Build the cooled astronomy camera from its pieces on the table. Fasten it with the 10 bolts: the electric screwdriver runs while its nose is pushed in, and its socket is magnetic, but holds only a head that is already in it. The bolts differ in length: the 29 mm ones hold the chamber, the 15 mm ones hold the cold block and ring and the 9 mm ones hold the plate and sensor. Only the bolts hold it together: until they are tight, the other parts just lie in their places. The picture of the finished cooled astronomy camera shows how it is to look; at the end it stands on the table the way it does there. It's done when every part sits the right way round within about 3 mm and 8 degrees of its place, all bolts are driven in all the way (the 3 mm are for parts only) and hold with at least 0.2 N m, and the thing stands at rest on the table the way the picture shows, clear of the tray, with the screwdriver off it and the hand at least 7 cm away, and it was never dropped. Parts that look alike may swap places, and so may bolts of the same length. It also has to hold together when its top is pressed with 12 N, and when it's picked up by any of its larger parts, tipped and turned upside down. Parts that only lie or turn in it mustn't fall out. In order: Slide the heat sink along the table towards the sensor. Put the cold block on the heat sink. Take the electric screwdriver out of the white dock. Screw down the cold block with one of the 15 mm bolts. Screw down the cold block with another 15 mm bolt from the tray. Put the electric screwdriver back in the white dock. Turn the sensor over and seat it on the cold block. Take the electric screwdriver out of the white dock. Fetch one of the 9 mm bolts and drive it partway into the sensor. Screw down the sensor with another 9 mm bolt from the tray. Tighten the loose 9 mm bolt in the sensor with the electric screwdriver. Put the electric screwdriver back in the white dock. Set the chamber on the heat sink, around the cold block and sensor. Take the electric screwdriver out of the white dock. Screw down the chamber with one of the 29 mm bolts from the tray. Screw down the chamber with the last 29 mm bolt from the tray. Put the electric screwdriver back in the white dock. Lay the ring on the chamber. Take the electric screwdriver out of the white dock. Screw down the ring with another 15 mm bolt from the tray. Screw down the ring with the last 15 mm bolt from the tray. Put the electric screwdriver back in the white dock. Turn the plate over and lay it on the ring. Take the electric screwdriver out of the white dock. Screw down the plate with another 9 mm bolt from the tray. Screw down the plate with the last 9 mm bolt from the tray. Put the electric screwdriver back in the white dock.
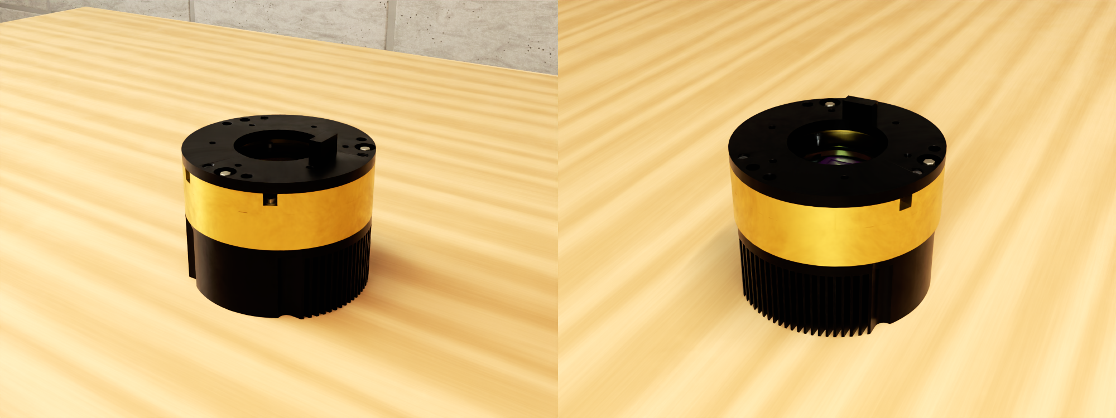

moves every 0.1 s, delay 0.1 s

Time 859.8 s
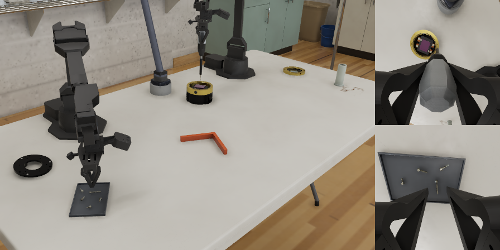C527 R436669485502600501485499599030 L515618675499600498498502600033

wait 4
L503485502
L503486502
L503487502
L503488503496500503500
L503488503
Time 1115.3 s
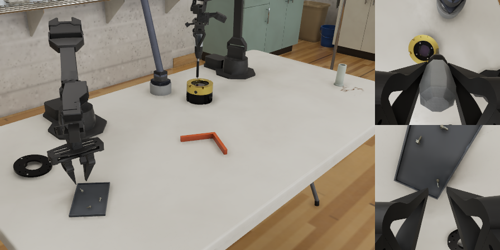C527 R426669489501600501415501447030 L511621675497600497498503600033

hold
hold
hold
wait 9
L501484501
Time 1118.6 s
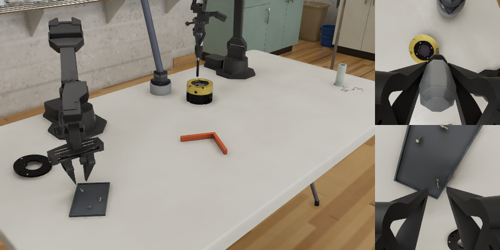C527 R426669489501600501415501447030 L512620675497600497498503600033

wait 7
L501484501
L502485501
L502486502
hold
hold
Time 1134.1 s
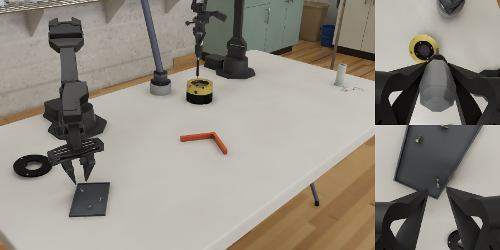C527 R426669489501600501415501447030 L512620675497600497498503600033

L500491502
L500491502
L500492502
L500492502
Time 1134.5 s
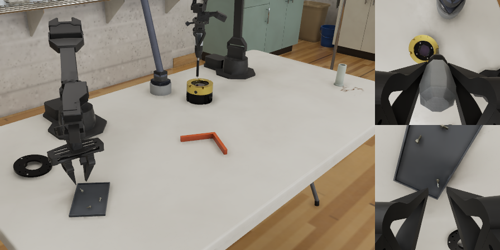C527 R426669489501600501415501447030 L512620675497600497498503600033

L500492502
L501492503
hold
hold
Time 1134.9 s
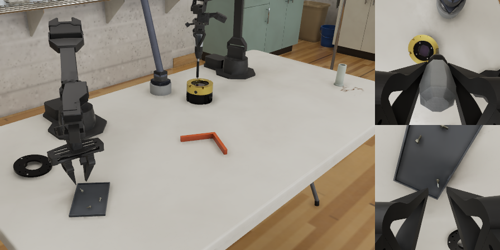C527 R426669489501600501415501447030 L512622675497600497498503600033

hold
hold
hold
hold
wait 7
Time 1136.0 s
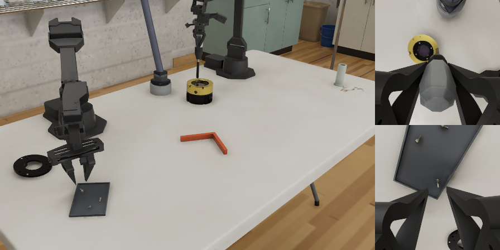C527 R426669489501600501415501447030 L512622675497600497498503600033

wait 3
L500489502
L500492502
L500494502
L500495502
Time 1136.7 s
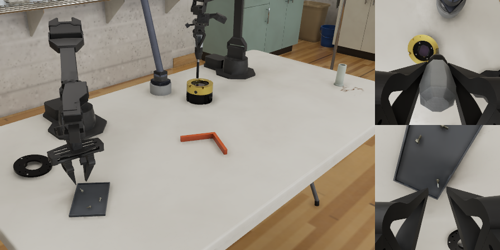C527 R426669489501600501415501447030 L512622675497600497498503600033

L500494502
L500495502
hold
L500495502
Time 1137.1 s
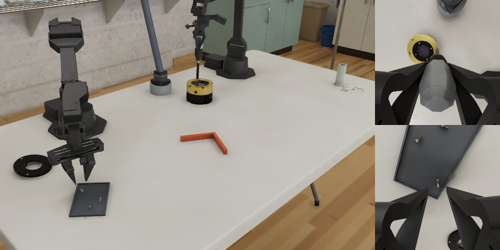C527 R426669489501600501415501447030 L512624675497600497498503600033

hold
hold
L499495501
L499495501
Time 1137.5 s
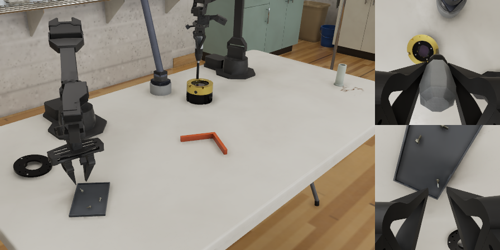C527 R426669489501600501415501447030 L512624675497600496498504600033

hold
L500495502
hold
hold
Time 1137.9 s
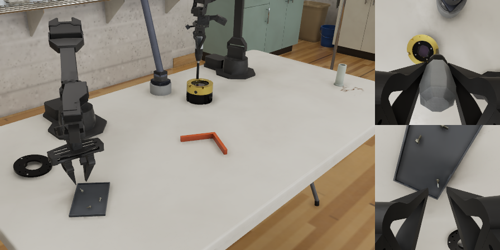C527 R426669489501600501415501447030 L512624675497600496498504600033

hold
hold
L499495502
hold
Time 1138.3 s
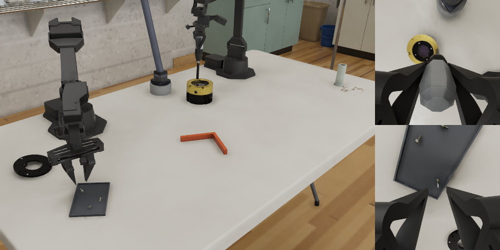C527 R426669489501600501415501447030 L512624675497600496498504600033

hold
L499495501
hold
hold
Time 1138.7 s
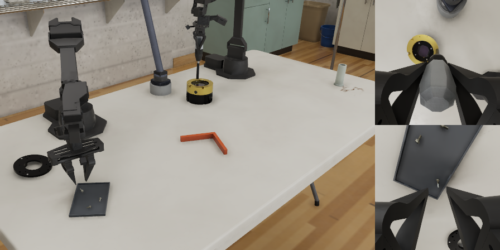C527 R426669489501600501415501447030 L512624675497600496498504600033

L500496501
hold
hold
L499496501
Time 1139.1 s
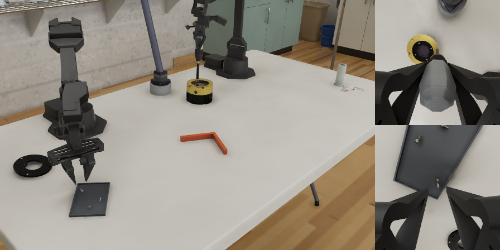C527 R426669489501600501415501447030 L512624675497600496498504600033

hold
hold
hold
hold
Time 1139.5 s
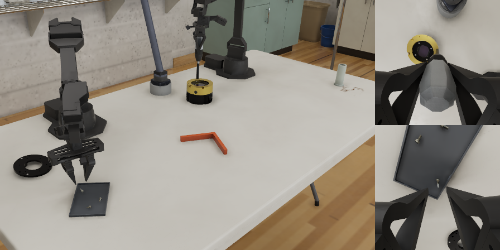C527 R426669489501600501415501447030 L512625675497600496498504600033

hold
L499496501
hold
hold
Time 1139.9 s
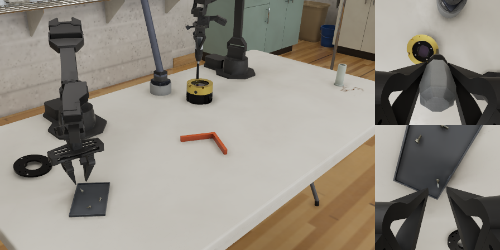C527 R426669489500600501415501447030 L512625675497600496498504600033

hold
L499496501
hold
hold
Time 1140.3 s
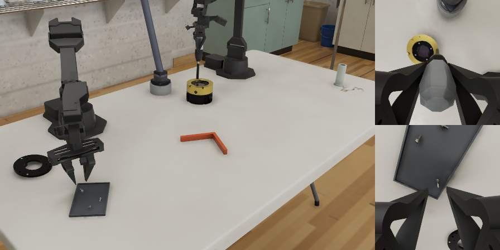C527 R426669489500600501415501447030 L512625675496600496498504600033

L499496501
hold
L499497501
hold
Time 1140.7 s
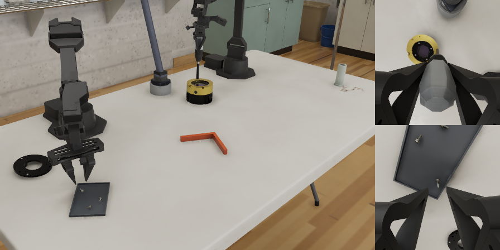C527 R426669489500600501415501447030 L512625675496600496498504600033

hold
hold
hold
hold
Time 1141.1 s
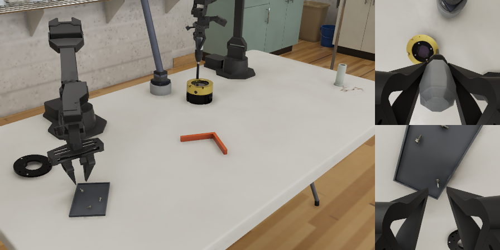C527 R426669489500600501415501447030 L512625675496600496498504600033

hold
hold
hold
hold
